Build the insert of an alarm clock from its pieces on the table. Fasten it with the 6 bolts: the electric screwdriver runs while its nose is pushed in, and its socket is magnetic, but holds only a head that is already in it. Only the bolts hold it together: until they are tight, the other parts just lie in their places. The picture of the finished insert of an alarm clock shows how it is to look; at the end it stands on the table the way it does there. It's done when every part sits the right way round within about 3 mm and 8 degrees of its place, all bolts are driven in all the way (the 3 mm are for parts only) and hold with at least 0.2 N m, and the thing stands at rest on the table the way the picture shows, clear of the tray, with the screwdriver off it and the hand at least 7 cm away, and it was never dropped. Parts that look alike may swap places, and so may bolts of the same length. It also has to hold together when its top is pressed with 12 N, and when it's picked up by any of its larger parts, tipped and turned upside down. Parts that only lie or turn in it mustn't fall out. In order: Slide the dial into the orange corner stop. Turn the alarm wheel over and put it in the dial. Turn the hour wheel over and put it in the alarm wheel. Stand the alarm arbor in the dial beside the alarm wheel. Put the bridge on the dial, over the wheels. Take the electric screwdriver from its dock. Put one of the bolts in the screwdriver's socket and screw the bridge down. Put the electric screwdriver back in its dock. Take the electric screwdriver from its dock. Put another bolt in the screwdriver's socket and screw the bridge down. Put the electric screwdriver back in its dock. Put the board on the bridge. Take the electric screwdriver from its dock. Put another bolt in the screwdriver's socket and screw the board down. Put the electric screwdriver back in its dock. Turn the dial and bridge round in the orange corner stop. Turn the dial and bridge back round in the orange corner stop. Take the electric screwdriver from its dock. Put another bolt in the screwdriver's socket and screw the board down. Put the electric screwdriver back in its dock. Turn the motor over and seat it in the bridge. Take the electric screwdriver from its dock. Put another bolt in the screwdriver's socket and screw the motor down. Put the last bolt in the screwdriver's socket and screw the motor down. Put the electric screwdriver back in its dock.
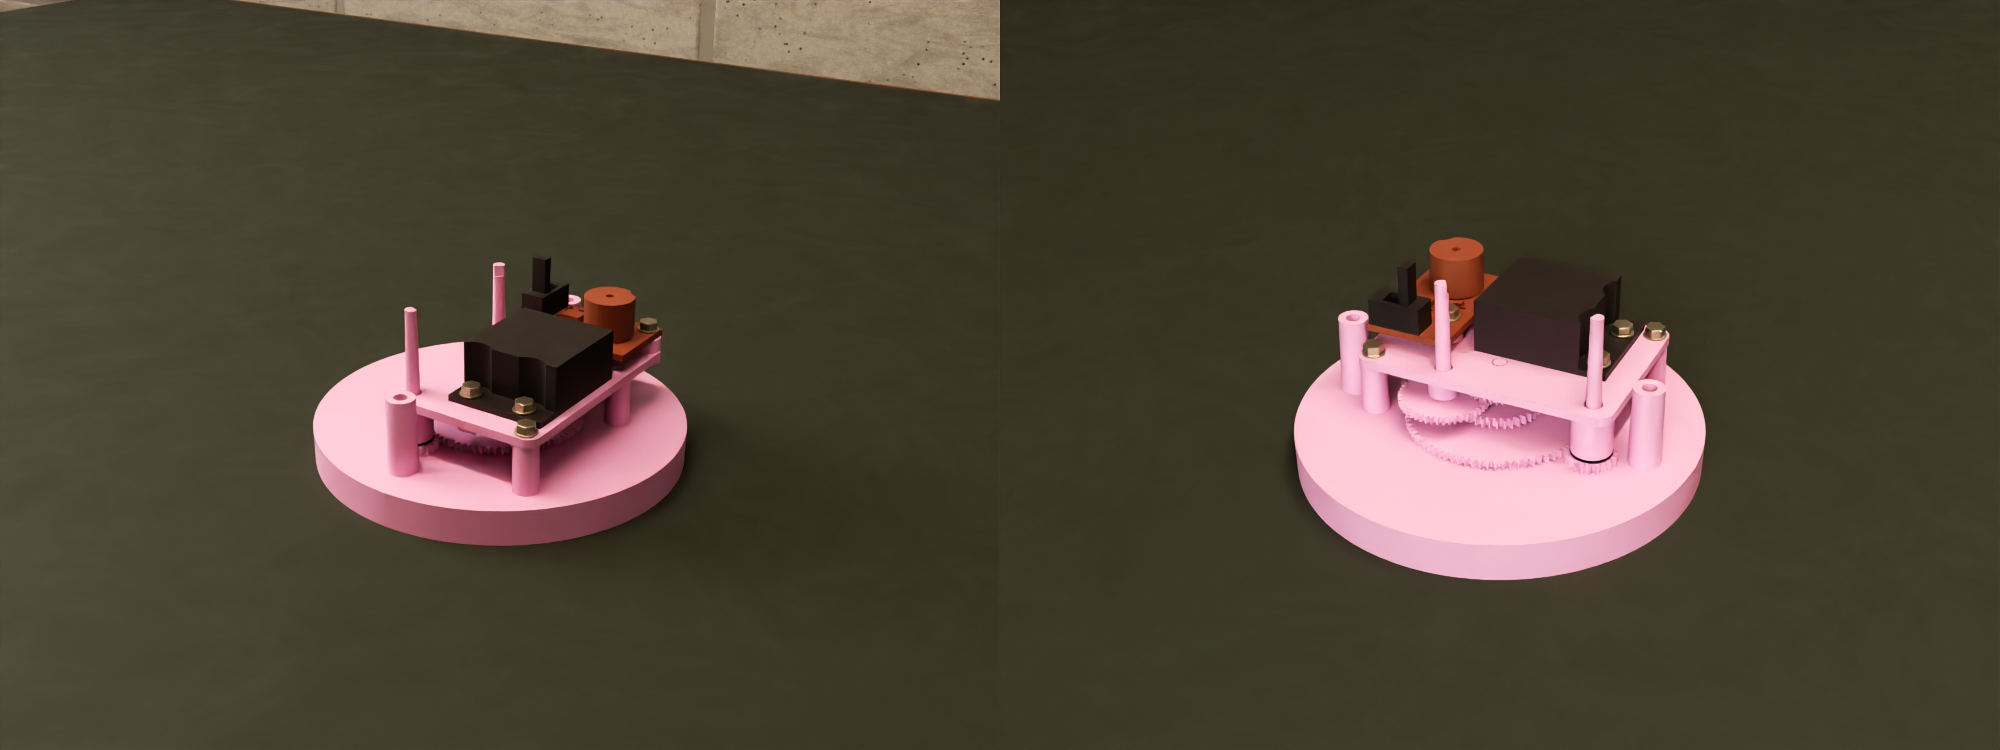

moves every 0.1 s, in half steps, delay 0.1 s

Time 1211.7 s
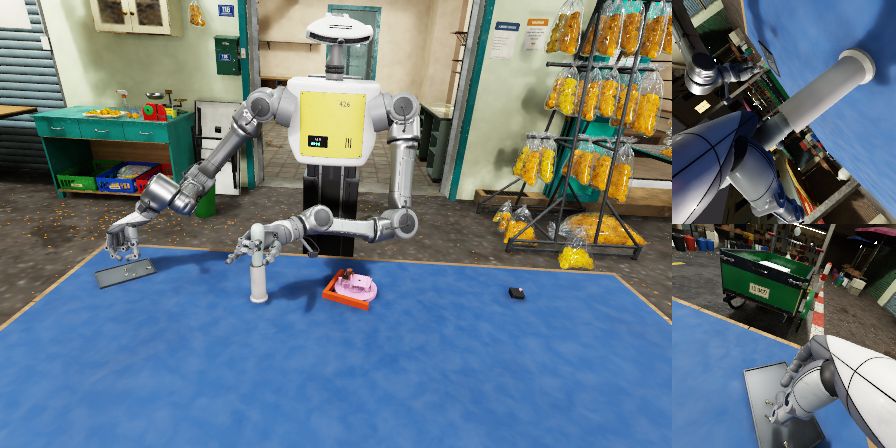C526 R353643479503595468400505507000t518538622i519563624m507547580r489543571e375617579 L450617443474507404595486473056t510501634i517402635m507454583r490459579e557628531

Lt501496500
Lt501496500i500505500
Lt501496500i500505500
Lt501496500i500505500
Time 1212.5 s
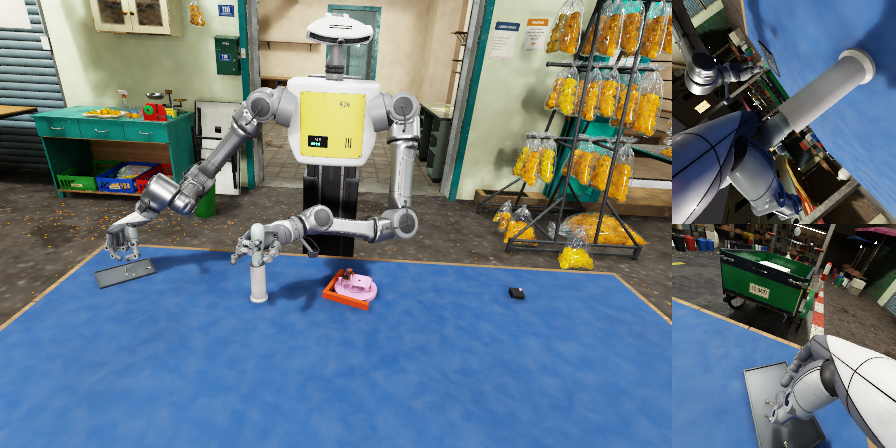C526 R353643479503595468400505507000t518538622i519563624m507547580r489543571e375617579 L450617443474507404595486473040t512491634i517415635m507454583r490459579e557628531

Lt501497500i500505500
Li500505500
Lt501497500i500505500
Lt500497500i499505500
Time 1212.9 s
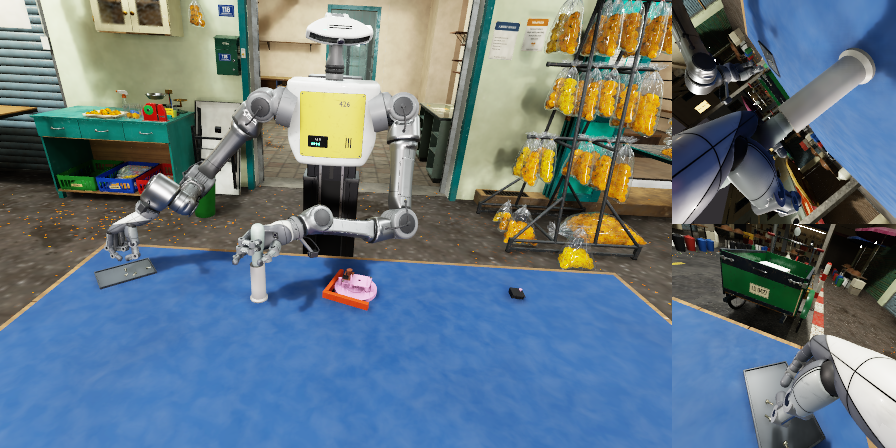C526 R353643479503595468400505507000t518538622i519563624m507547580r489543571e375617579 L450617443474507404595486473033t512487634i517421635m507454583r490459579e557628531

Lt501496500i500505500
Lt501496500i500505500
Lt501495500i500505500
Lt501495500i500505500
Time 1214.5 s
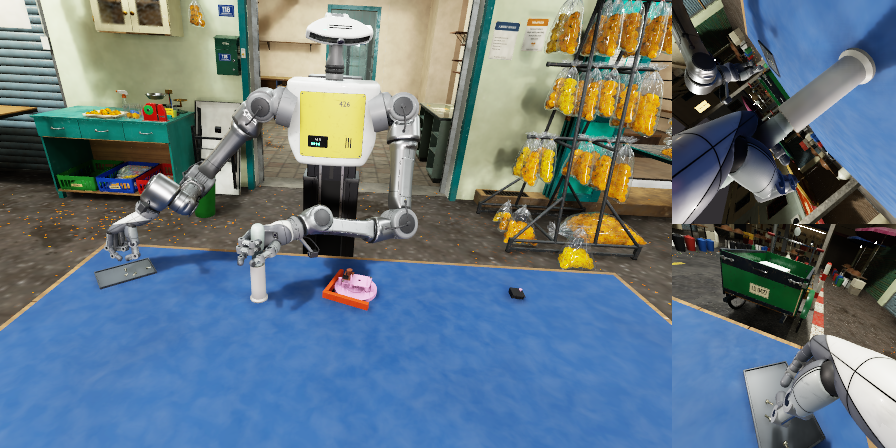C526 R353643479503595468400505507000t518538622i519563624m507547580r489543571e375617579 L450617443474507404595486473006t516466634i517434636m507454583r490459579e557628531

hold
Lt501496500
Lt501496500
Lt501496500
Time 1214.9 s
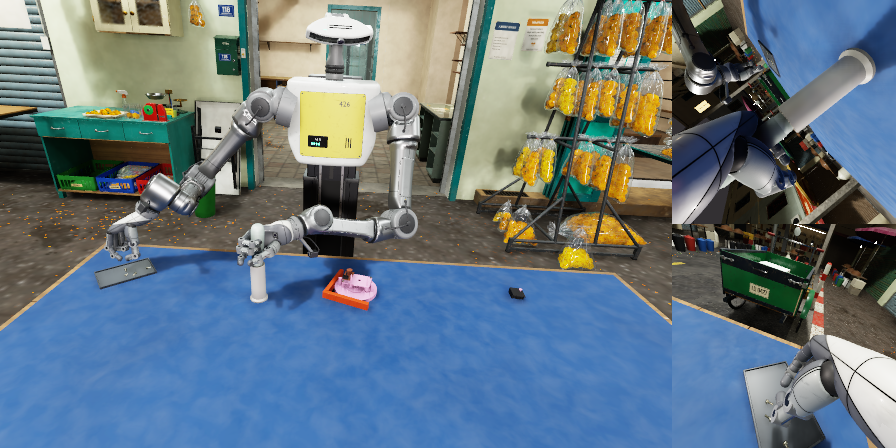C526 R353643479503595468400505507000t518538622i519563624m507547580r489543571e375617579 L450617443474507404595486473001t517461634i517434636m507454583r490459579e557628531

Lt501496500
Lt501496500
Lt500498500i500502499
Lt500498499i501506499r500498492
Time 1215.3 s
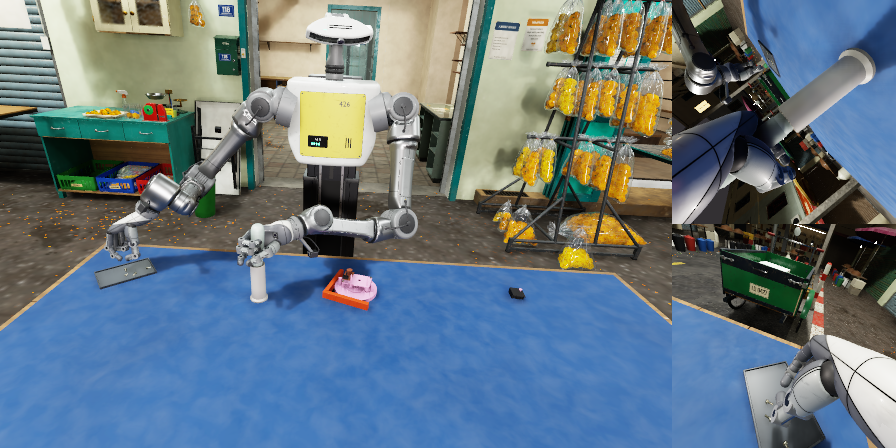C526 R353643479503595468400505507000t518538622i519563624m507547580r489543571e375617579 L450617443474507404595486473000t517456634i517434636m507454583r490459579e557628531

Lt500496498i501508498m500500495
Lt500496498
Lt500496499i501505499
Lt500497499m500500495
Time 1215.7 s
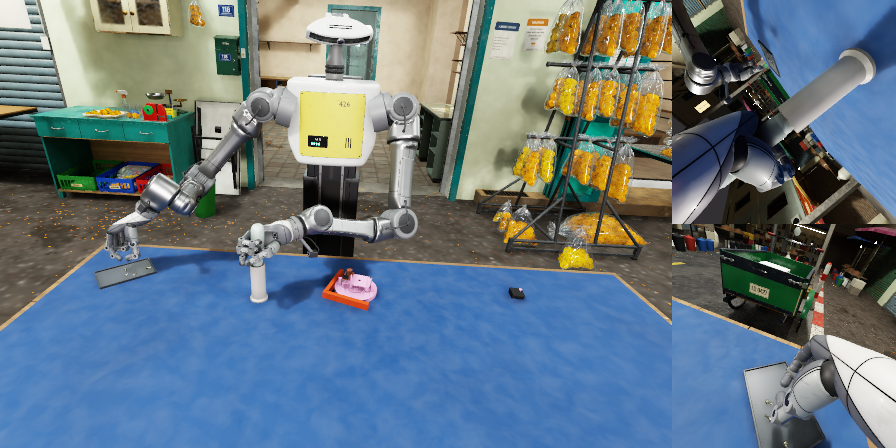C526 R353643479503595468400505507000t518538622i519563624m507547580r489543571e375617579 L449617443474507404595486473000t518453633i518440635m507455583r490459578e557628531

Lt500497499
Lt500497499i500504498
Lt500497499m500500495
Lt500497499
Lt500497499
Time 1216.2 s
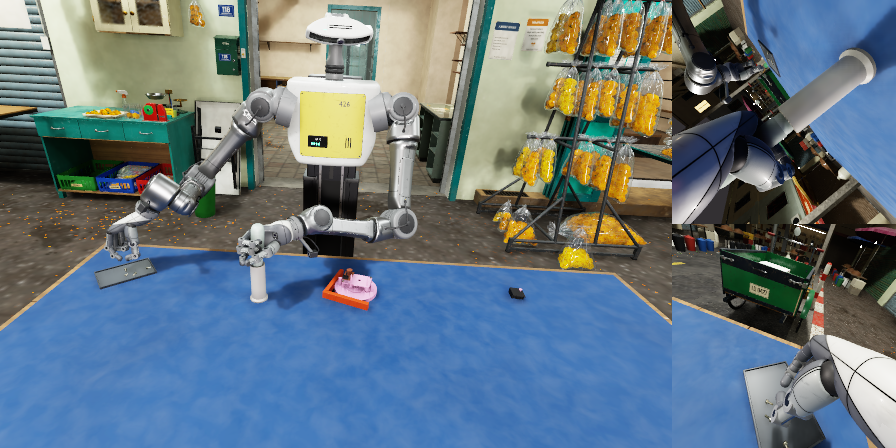C526 R353643479503595468400505507000t518538622i519563624m507547580r489543571e375617579 L450617443474507404596487474000t518453633i518440634m506455582r490460578e557628531

Lt500497499
Lt500497499
Lt500497499
Lt500497499
Lt500497499
Lt500497499
Lt500497499
Lt500497499
Lt500497499
Lt500497499
Lt500497499
Lt500497499
Lt500497499
Lt500497499
Lt500497499
Lt500497499
Lt500497499
Lt500497499
Lt500497499
Lt500497499
Lt500497499
Lt500497499
Lt500497499
Lt500497499
Lt500497499
Lt500497499
Lt500497499
Lt500497499
Lt500497499
Lt500497499
Lt500497499
R508498499 L504494501t500497499
R512500496 L504488501t500497499
R511498498 L504478501t500497499
L504468501t500497499
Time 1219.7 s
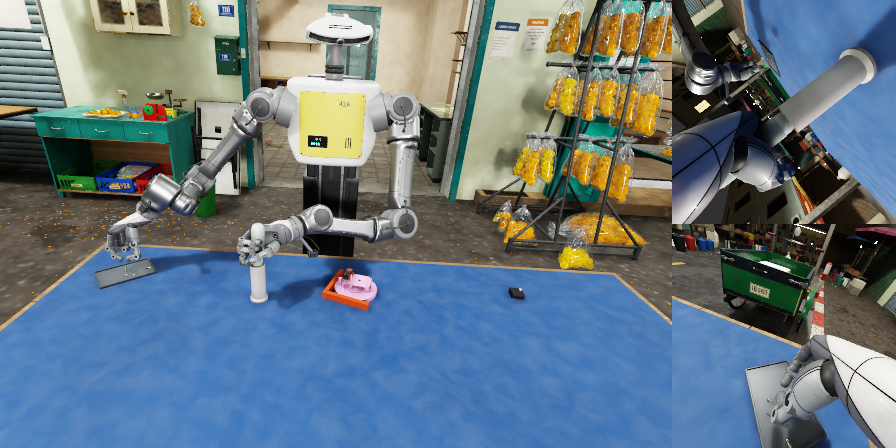C526 R354643479503595468400505507000t518538622i519563624m507547580r489543571e375617578 L450616443474507404596487474000t518453633i518440634m506456582r490460578e557628531

L505456503t500497499e503488478
L502446504t500497499
R500498503 L502434504t500497499
L503428502t500497499
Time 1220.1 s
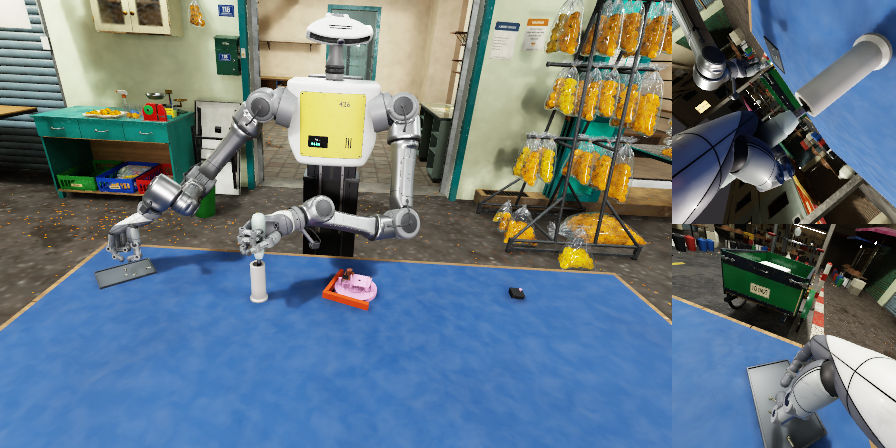C526 R354643479503595468400505507000t518538622i519563624m507547580r489543571e375617578 L450608443474506404595486473000t518453633i518440634m506456582r490460578e558626527

L504424501500500500500t500497499
L503424500t500497499
L500424493500498500500t500497499
L499422484500496500500t500497499r500497492
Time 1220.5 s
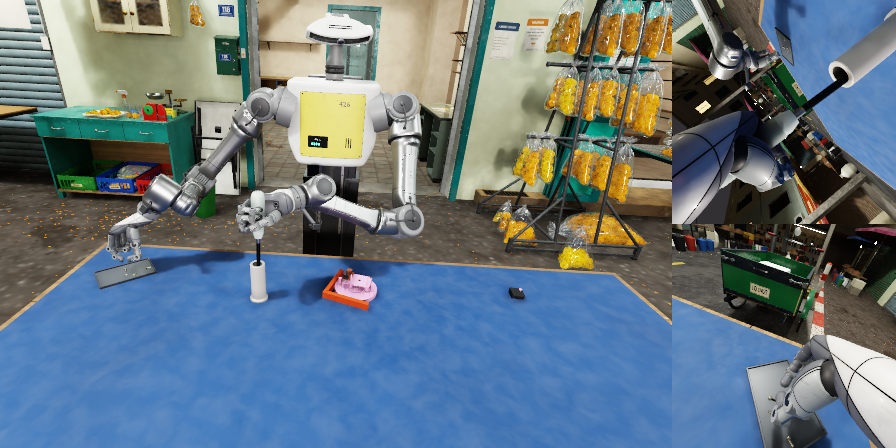C526 R354643479503595468400505507000t518538622i519563624m507547580r489543571e375617578 L451592443474506404595486473000t518453633i518440634m506456582r490460578e559620518

L498422472501494498500t500497499e500432427
L497420459503490500500t500497499e510406409
L495418445502488501500t500497499e499402414
L491416440502488501500t500497499e486406426
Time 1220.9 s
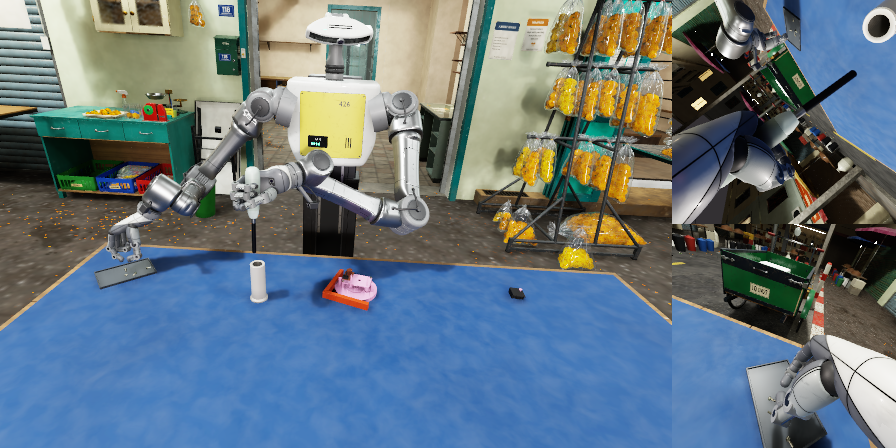C526 R354643479503595468400505507000t518538622i519563624m507547580r489543571e375617578 L450576436479506402597486478000t518453633i518440634m506456582r490460577e558607504

L490420442500488500500t500497499e483408437
L493428447500488500500t500497499
L497446459500490500500t500497499
L499462473t500497499
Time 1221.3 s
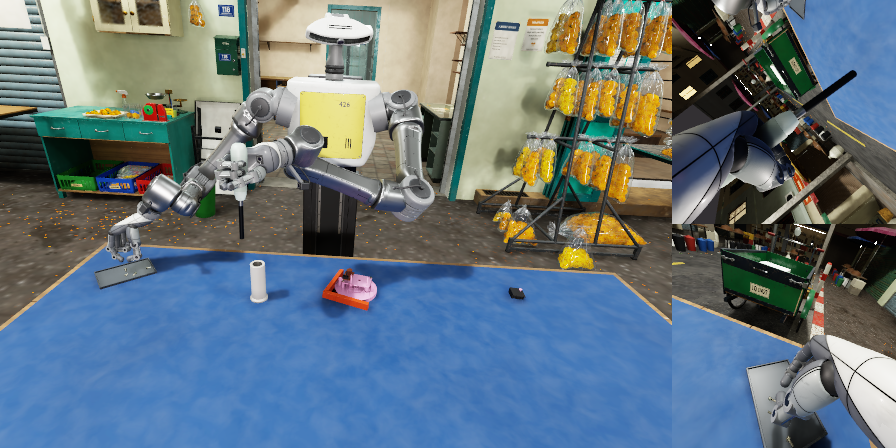C526 R354643479503595468400505507000t518538622i519563624m507547580r489543571e375617578 L448560422488506401598486488000t518453633i518440634m506456582r490460577e555588491

L502480490502498501500t500497499
L504492498t500497499
Lt500497499
Lt500497499
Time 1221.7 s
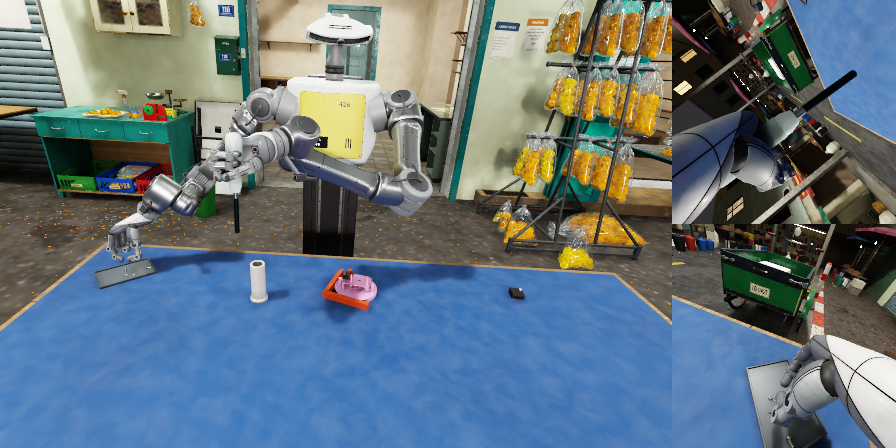C526 R354643479502595468400505507000t518538622i519563624m507547580r489543571e375617578 L448555418491506401599486490000t518453633i518440634m506456582r490460577e552584489

Lt500497499
Lt500497499
Lt500497499
Lt500497499
Lt500497499
Lt500497499
Lt500497499
Lt500497499
Lt500497499
Lt500497499
Lt500497499
Lt500497499
Lt500497499
Lt500497499
Lt500497499
Lt500497499
Lt500497499
Lt500497499
Lt500497499
Lt500497499
Lt500497499
R502500501i500499500 Lt500497499
R503508500500502500500t500503499i500496498m500500498r500500499 Lt500497499
R502518497t500504499i501495498m500500496r500500497 Lt500497499
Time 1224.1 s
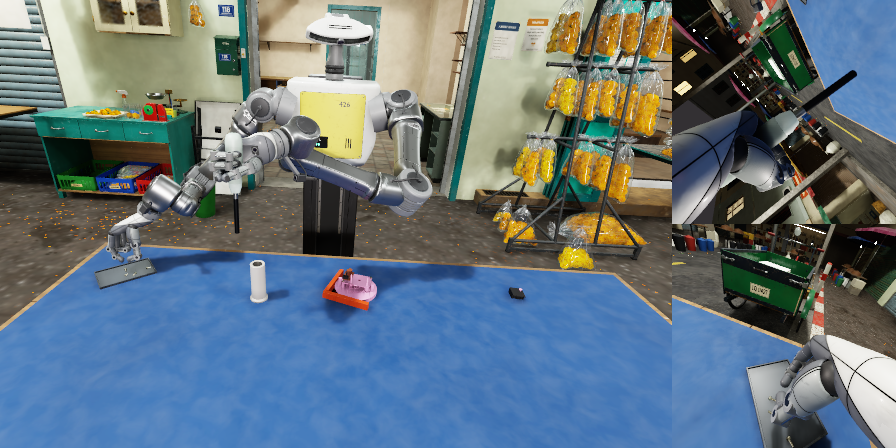C526 R354643479502595468400505507000t518538622i519563624m507547580r489543571e375617578 L448555418491506401599486490000t518453633i518440634m506456582r490460577e552584489

R500526493500504500500t500504499 Lt500497499
R500530493500504500500t500499501i500502501m499500502r500500501 Lt500497499
R501528496500504500500i499503502m499500502e506504492 Lt500497499
R501522498m500500502 Lt500497499
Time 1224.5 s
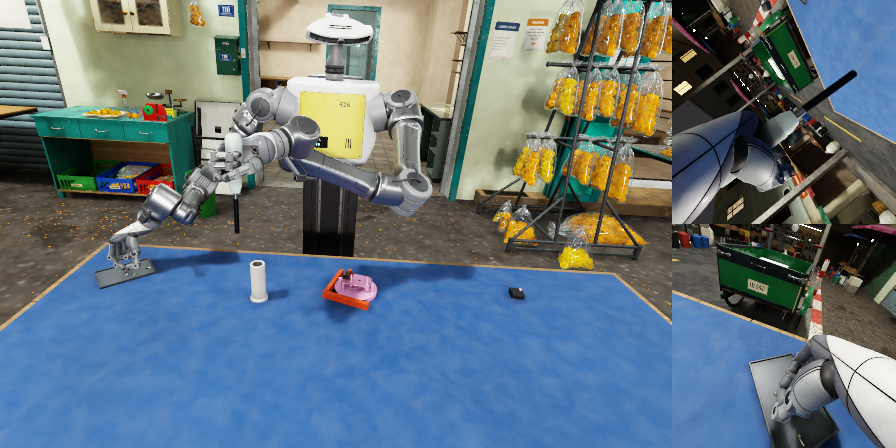C526 R354650477502595468401506510000t518541622i520560623m507547578r489543570e378619577 L448555418491506401599486490000t518453633i518440634m506456582r490460577e552584489

R501512498m500500501r500500501 Lt500497499
R502506501 Lt500497499
Lt500497499
Lt500497499
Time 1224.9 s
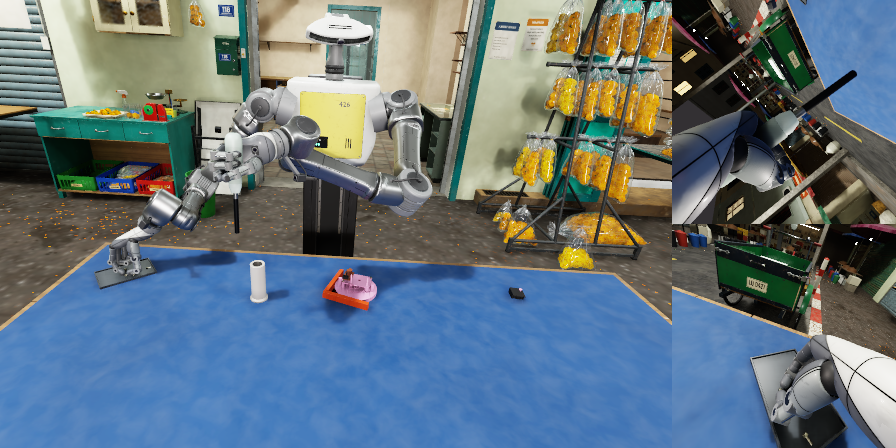C526 R354653476502595468401505511000t518540622i519562624m507546579r489543571e378620577 L447555418491506401599486490000t518453633i518440634m506456582r490460577e552584489

Lt500497499
Lt500497499
Lt500497499
Lt500497499
Lt500497499
Lt500497499
Lt500497499
Lt500497499
Lt500497499
Lt500497499
R500498503 Lt500497499
Lt500497499
R500500503 Lt500497499
R500502503 Lt500497499
R502502504 Lt500497499
R503502502 Lt500497499
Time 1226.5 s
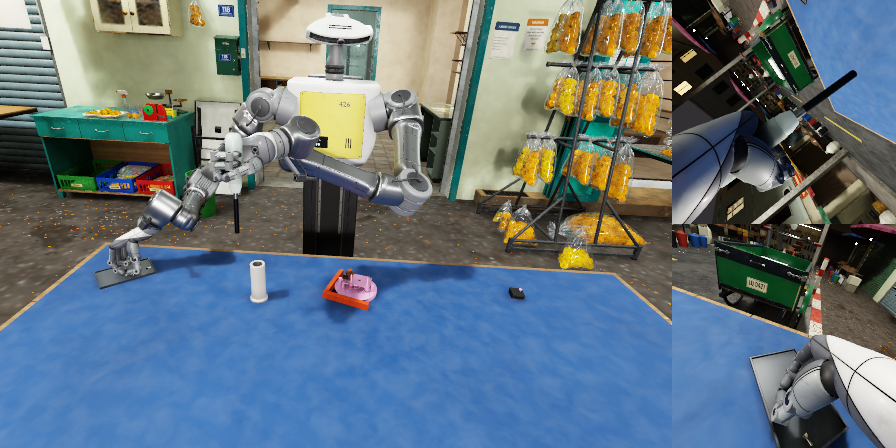C526 R354653477502595468401505511000t518540622i519561624m507546580r489543571e378620577 L448555418491506401599486490000t518453633i518440634m506456582r490460577e552584489

R503502502 Lt500497499
Lt500497499
Lt500497499
Ri500501501 Lt500497499
Lt500497499
Lt500497499
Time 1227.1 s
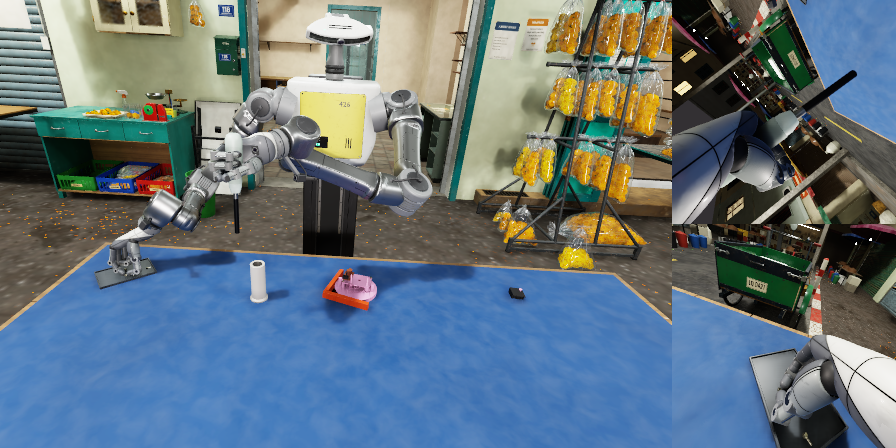C526 R354653477502595468401505511000t518540622i519561623m507546580r489543571e378620577 L448555418491506401599486490000t518453633i518440634m506456582r490460577e552584489

Ri499502501 Lt500497499
Lt500497499
Lt500497499
Lt500497499
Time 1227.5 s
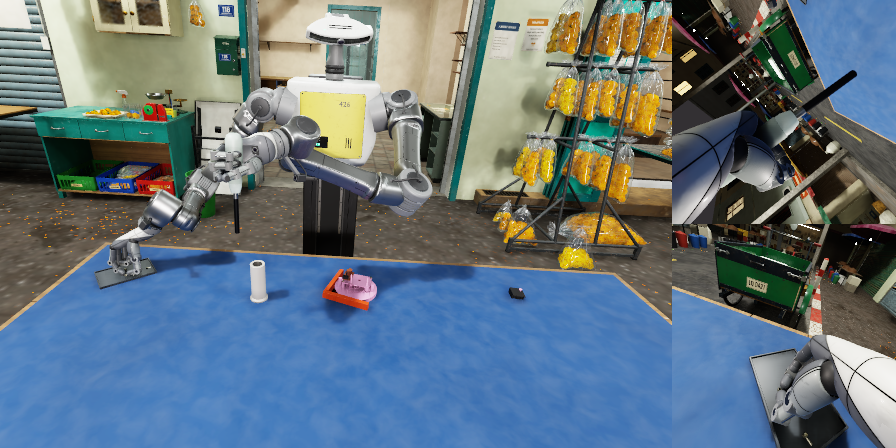C526 R354653477502595468401505511000t518540622i519562623m507546580r489543571e378620577 L448555418491506401599486490000t518453633i518440634m506456582r490460577e552584489

Lt500497499
Lt500497499
Lt500497499
Ri499502502 Lt500497499
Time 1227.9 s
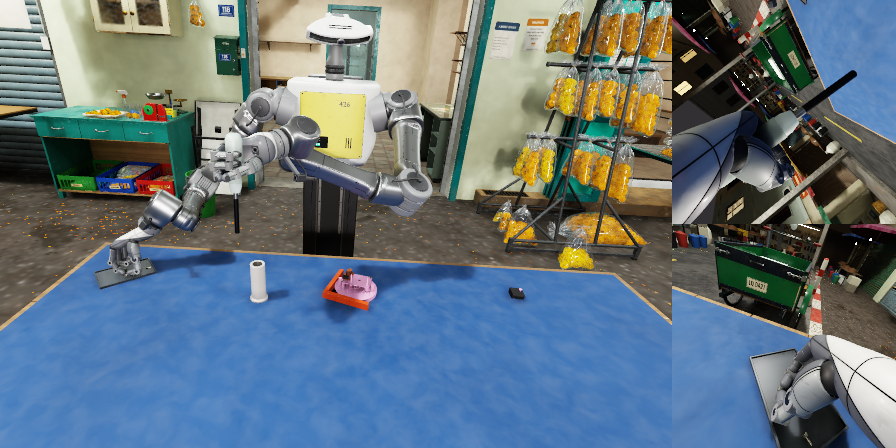C526 R354653477502595468401505511000t518540622i519562623m507546580r489543571e378620577 L448555418491506401599486490000t518453633i518440634m506456582r490460577e552584489

Lt500497499
Lt500497499
Lt500497499
Lt500497499
